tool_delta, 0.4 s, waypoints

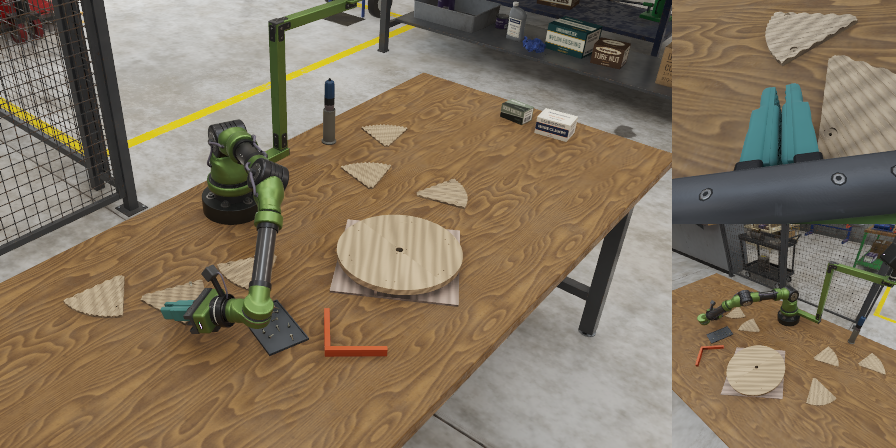R -342 1026 1152, -90 29 31, 33 0 95, 6. Camera 1079, 1 57 82, 100 -2 0

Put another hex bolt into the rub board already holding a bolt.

R489529503500500500498
